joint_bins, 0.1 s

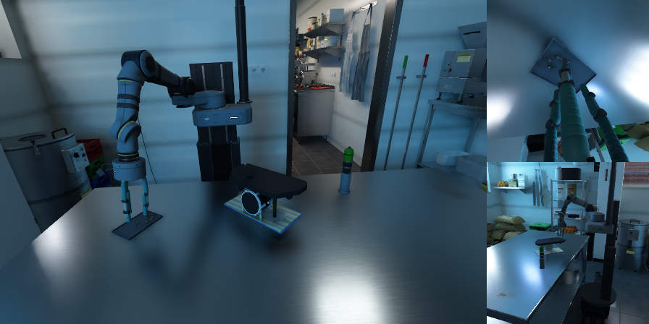R joints 53 -37 62 93 -16 21 -152, 568 -270 51, 10 -9 -99, 64 77 0, 56. Torso joints 820. Base. Camera 1293 115 512, -93 2 -37, 4 100 -5

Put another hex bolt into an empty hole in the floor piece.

129 128 128 127 134 128 121 33 128 128 128 128
